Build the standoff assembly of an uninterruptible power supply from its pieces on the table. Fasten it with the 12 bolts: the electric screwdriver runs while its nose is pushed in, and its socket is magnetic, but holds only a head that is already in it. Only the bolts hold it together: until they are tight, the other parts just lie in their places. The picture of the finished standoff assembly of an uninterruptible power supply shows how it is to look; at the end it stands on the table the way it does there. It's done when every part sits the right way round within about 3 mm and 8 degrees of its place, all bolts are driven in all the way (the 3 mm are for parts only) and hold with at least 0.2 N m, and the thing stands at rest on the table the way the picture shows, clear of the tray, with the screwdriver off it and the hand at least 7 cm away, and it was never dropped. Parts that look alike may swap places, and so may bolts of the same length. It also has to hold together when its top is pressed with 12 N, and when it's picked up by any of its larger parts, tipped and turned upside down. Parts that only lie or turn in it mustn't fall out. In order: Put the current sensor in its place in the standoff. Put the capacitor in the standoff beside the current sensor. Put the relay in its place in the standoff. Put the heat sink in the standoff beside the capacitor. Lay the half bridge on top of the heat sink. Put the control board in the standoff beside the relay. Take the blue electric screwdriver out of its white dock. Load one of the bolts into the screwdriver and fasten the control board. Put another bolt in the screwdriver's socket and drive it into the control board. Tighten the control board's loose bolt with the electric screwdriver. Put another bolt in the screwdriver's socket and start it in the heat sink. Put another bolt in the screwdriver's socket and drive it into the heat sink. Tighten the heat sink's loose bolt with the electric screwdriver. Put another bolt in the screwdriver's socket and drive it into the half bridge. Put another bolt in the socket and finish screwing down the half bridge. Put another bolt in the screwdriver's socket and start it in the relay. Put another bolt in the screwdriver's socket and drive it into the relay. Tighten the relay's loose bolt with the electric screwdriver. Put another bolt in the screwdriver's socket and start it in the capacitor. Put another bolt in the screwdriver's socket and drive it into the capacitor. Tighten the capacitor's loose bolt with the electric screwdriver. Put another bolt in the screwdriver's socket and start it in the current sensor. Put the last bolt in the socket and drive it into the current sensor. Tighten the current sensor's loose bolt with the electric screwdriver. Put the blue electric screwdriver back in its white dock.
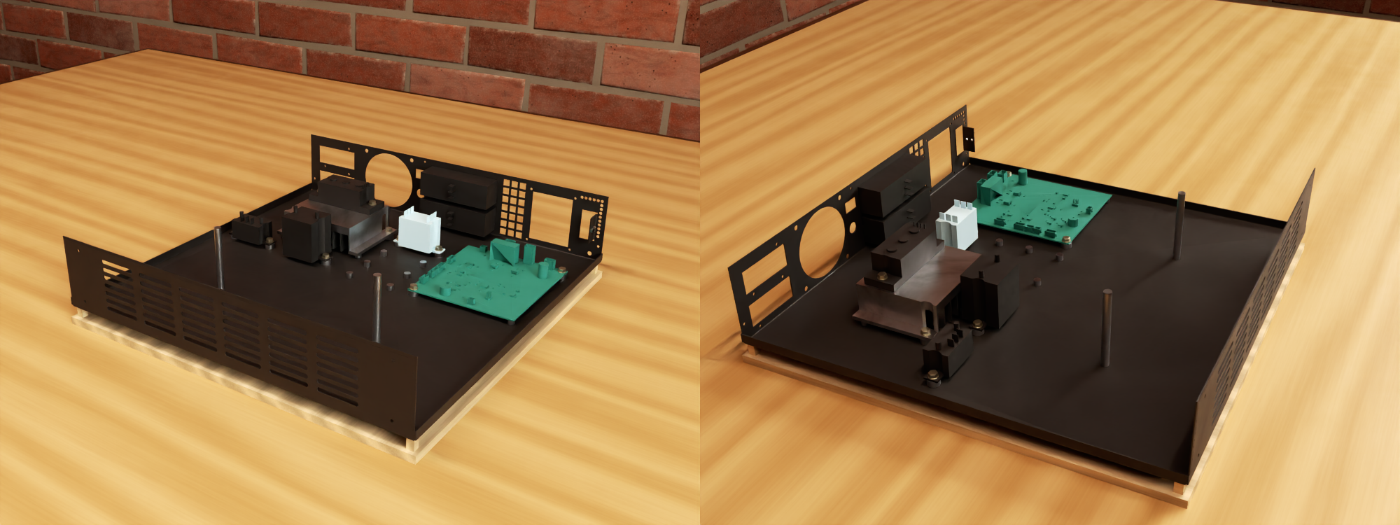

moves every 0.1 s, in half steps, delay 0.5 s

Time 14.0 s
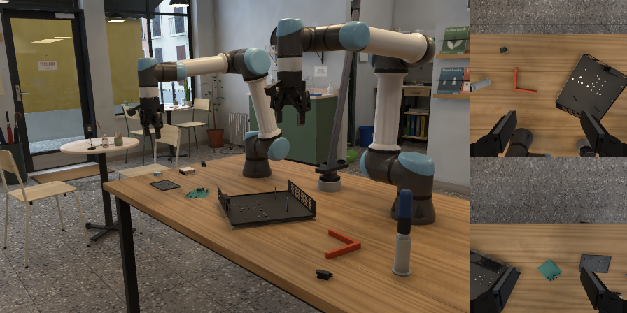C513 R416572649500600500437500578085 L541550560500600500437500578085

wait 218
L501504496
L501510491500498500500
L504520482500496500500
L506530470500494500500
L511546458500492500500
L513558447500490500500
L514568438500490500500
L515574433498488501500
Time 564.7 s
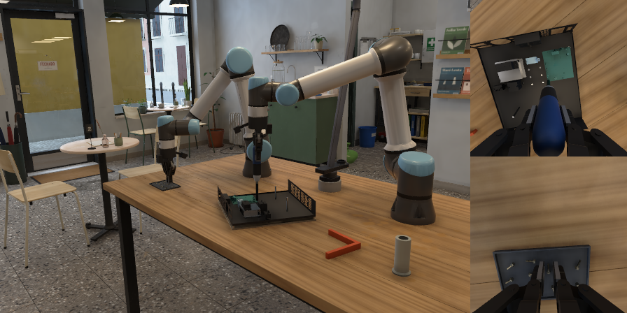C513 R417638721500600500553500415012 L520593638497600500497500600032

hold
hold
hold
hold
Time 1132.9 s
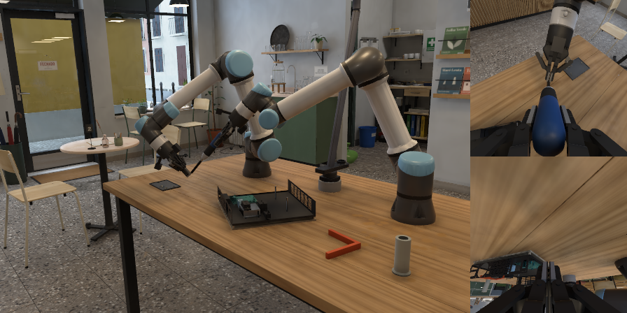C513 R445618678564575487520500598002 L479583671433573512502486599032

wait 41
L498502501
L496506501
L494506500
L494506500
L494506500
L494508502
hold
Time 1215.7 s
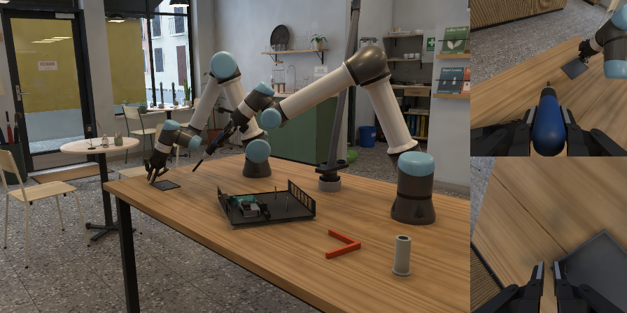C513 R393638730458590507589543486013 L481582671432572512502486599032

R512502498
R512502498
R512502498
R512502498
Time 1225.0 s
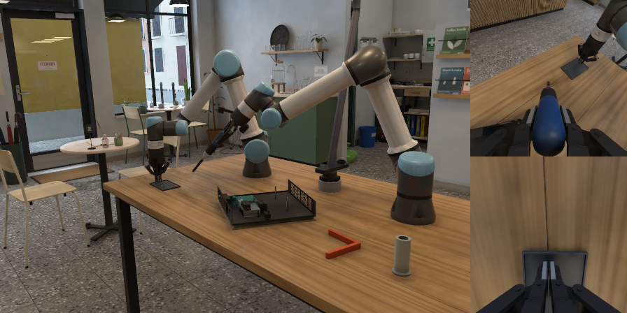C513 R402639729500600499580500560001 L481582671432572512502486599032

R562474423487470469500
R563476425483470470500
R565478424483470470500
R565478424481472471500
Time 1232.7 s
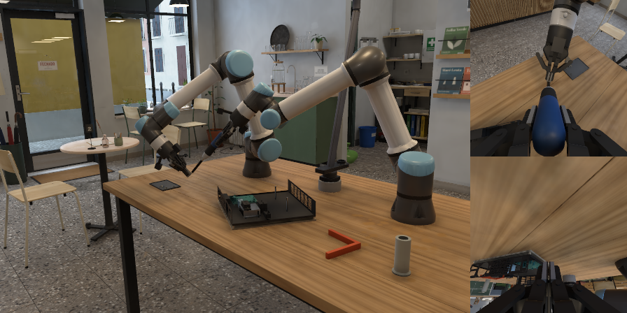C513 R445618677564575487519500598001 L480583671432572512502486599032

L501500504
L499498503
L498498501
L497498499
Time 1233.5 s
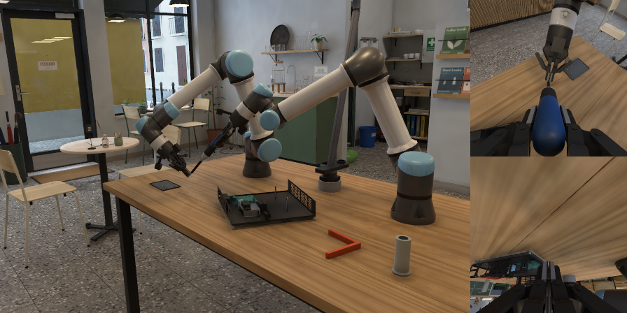C513 R445618677564575487519500598001 L479583671432572512502486599032

hold
hold
hold
hold
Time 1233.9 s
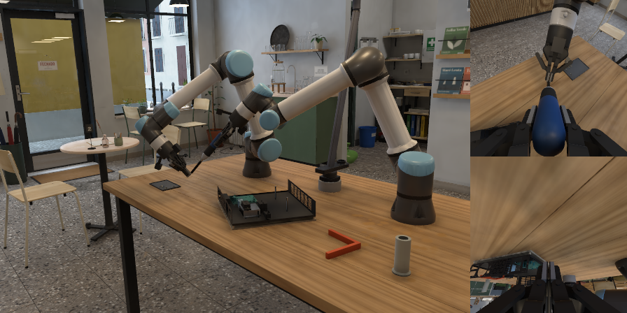C513 R445618677564576487519501598001 L479584671432572512503485599032

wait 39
L498502501
L494506500
hold
L494506500
L494506502
hold
L496506501
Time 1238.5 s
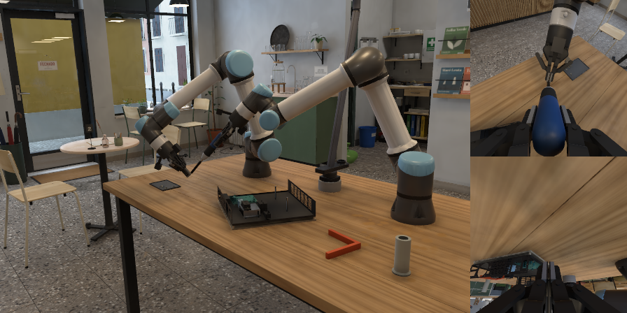C513 R445618677564576487519501598001 L479584671432572512502486599032

L496506499
L497504499
L500500500
L500500500
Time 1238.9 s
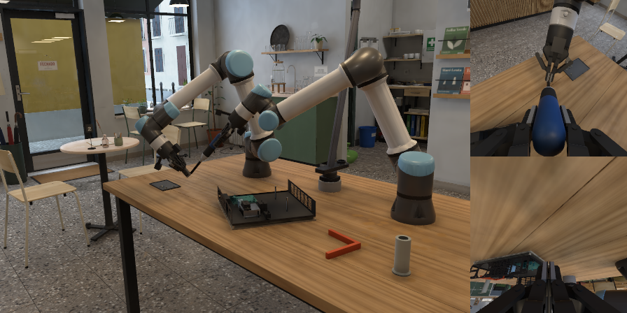C513 R445618677564576487519500598002 L478584671432572512502486599032

L500500500
hold
hold
hold
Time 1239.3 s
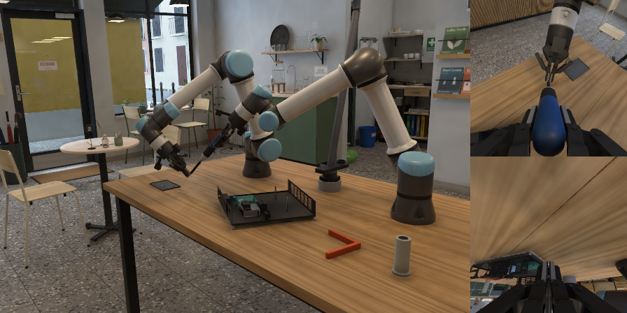C513 R445619677564576487519501598002 L478584671432572512503485599032

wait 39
L498502501
L496504501
L496506501
L496508501
hold
L494506500
hold
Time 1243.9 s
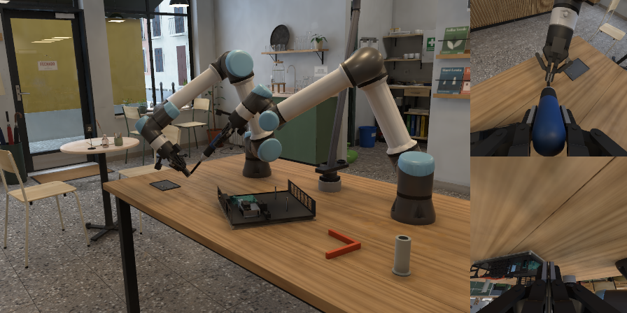C513 R445618677564576487519501598001 L479584671432572512502485599032

L498504501
L502500499
hold
hold
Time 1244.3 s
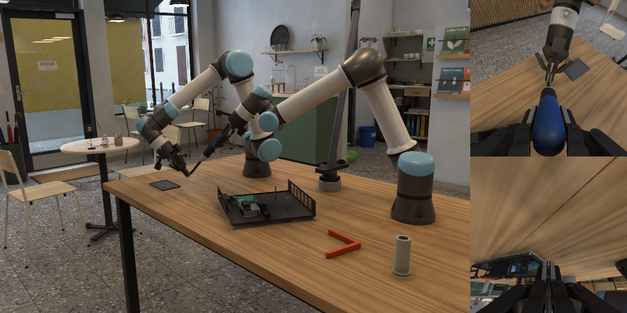C513 R445619677564576487519501598002 L478585671432572512502486599032

hold
hold
hold
hold
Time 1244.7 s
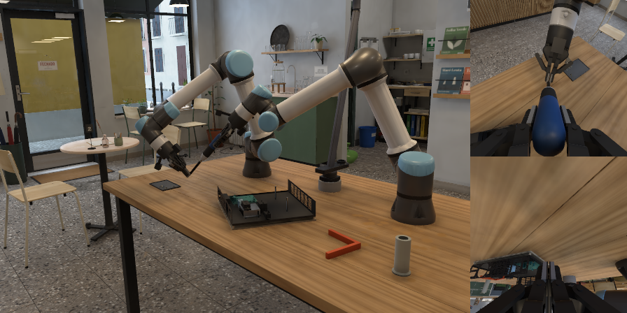C513 R445619677564576487519501598002 L478584671432572512502485599032

hold
hold
hold
hold
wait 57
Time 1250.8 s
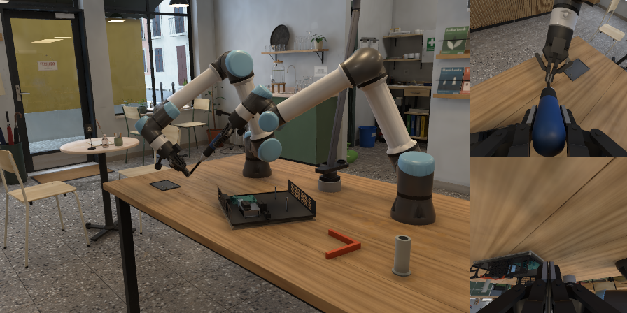C513 R445619677564576487519501598001 L478584671432572512503485599032

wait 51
L500502500
hold
R502498499500500500514 L500500500
R502500499500500500506 L500500500
R500500500
hold
R498498501 L502496499
R496496501 L504494499
R492494503 L506490498
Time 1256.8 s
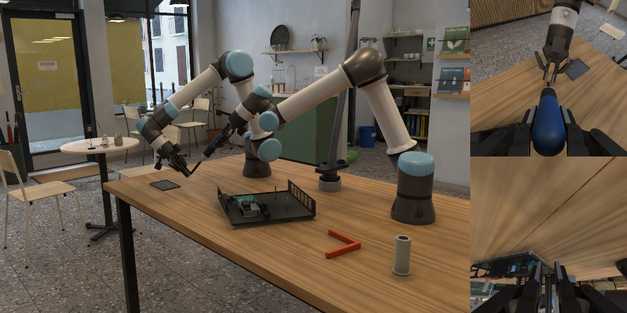C513 R445618677564576487519501598020 L478585671432572512502486599032

R484492508499500503500 L513484493499500498500
R474494516494498508500 L518476485498500494500
R462498526491498516500 L526466472498500488500
R451504536487498524500 L532462457497500480500
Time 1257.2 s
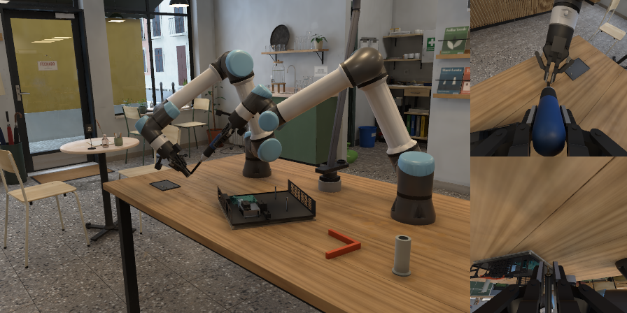C513 R445618677564576487519501598012 L479584671432572512502486599032

R440516546482498532500 L537462442494500472500
R433526555478496540500 L541468429493500467500
R430530561477494544500 L544478419493498462500
R431530562479496543500 L542492415492498458500
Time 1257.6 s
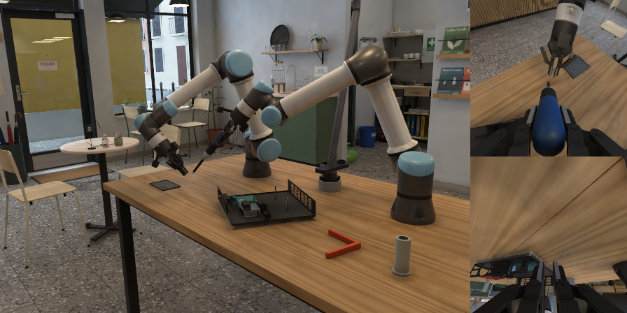C513 R440617680561578485518504598012 L482581669435575512502487599032

R432532560479496543500 L541508418490500459500
R438534553481496543500 L539520423491500461500
R448534544487496536500 L532530434493500467500
R459534535491498529500 L526538446495500474500
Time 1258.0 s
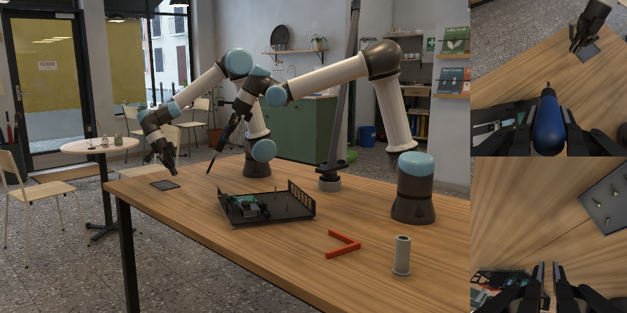C513 R426621691540588474512523597012 L490574655453588508499490600032

R476530521494498519500 L517542464497500484500
R487526511496500512500 L510540480497500491500
R493518505 L505534490498500494500
R498510501 L501526497
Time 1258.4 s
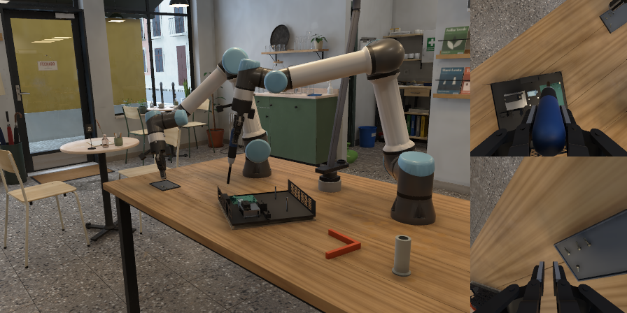C513 R412628703514591461499539592012 L499576637482598502497497600032

L500514500
L500506500
L500502500
hold
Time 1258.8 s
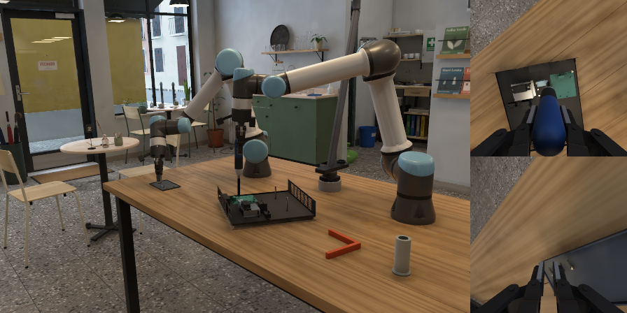C513 R407634708503590458494543590012 L502585630493600500497500600032

hold
hold
hold
hold
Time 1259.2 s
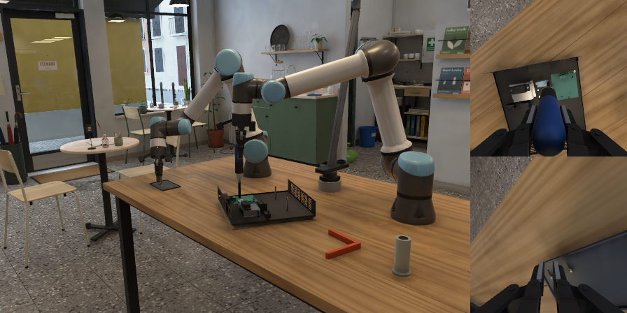C513 R407635708503591458494542590012 L502589630493600500497500600032

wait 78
L501500496
L501502491
L499504492
L499504498
L500502500
L500502500
L500502500
L500498500
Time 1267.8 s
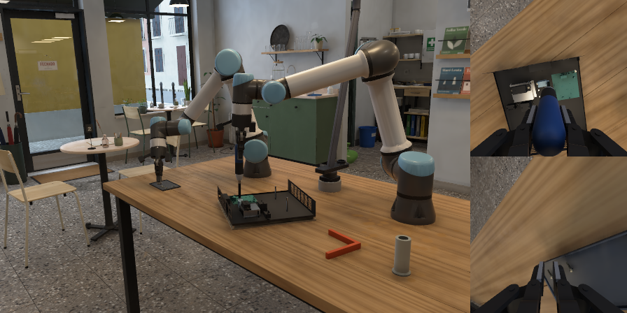C513 R407635708503591458494542590012 L503589629493600500497500600032

hold
hold
hold
hold
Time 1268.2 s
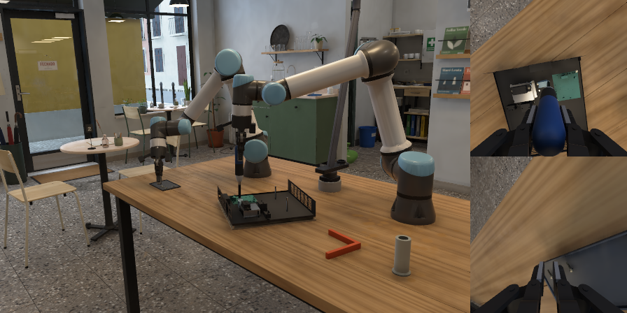C513 R407635708503591458494542590012 L502590629493600500497500600032

hold
hold
hold
hold
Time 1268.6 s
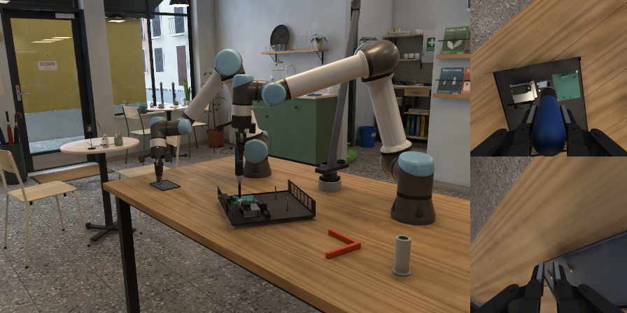C513 R407635708503591458494542590012 L503590629493600500497500600032

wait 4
L503498501
L503500503
L499500503
L496498499
L497498497
L501498496
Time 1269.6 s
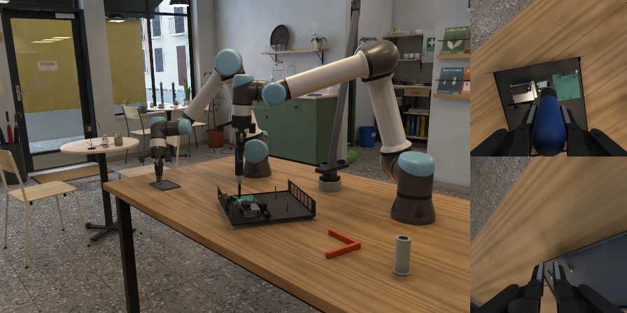C513 R407635708503591458494542590012 L503590629493600500497500600032

L504498499
L503498501
L501498502
L499498503
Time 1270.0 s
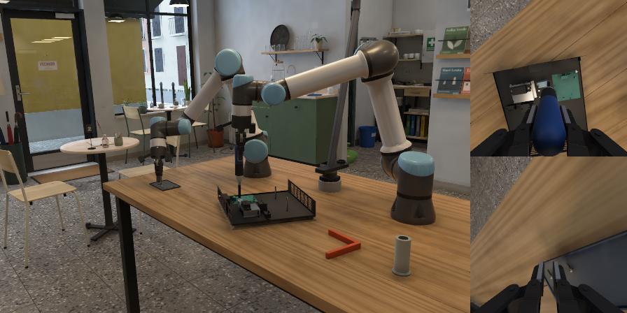C513 R407635708503591458494542590012 L502590629493600500497500600032

hold
hold
hold
hold
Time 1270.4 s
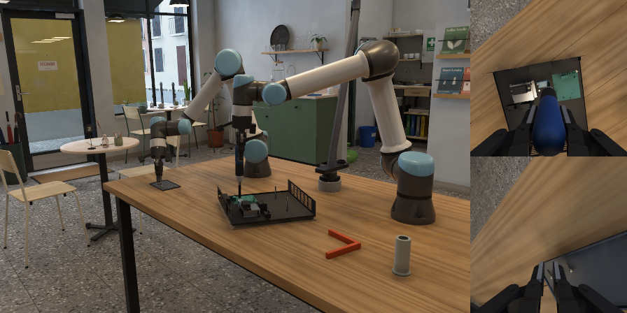C513 R407635708503591458494542590012 L503591629493600500497500600032

hold
hold
hold
hold
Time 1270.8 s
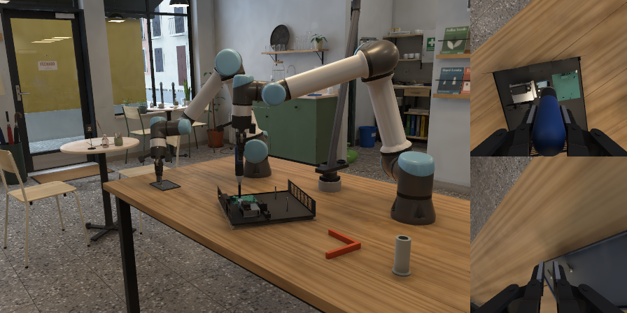C513 R407635708503591458494542590012 L503591629493600500497500600032

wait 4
L499500498
L501502497
L502502499
L500502500
L500504500
hold
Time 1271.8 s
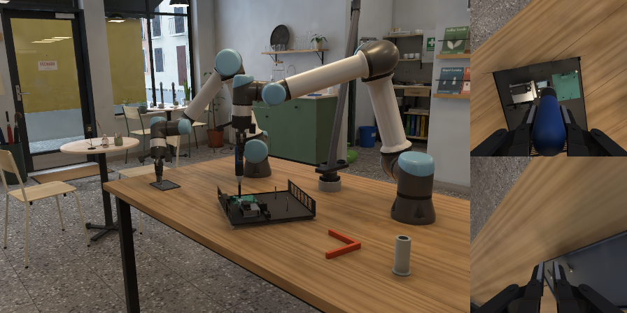C513 R407635708503591458494542590012 L503591629493600500497500600032

L500502500
L500502500
L500498500
hold
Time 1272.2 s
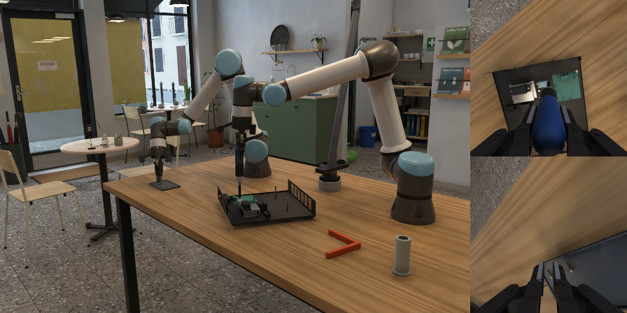C513 R407635708503591458494542590012 L503591629493600500497500600032

hold
hold
hold
hold
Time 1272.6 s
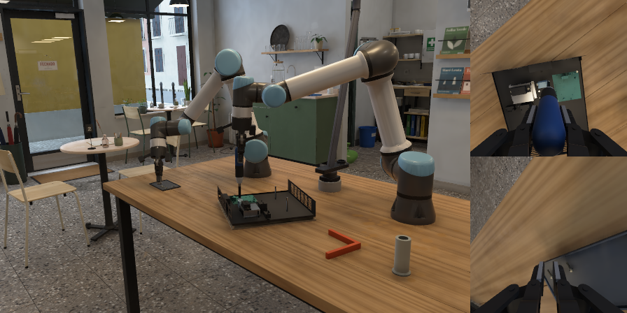C513 R407635708503591458494542590012 L503592629493600500497500600032

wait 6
L503498501
L503500501
L501500502
L496500501
L496498499
L499500496500500500500
L503500497
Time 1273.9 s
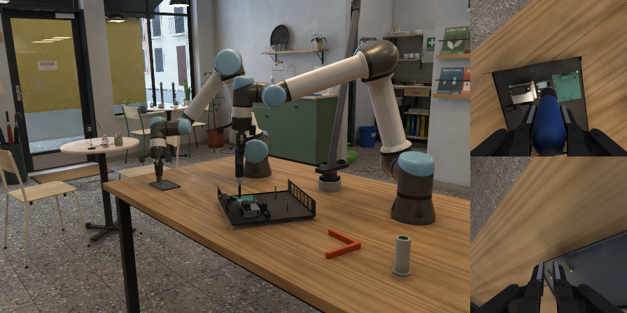C513 R407635708503591458494542590012 L503592629493600500497500600032

L504500501
hold
L499498503
hold
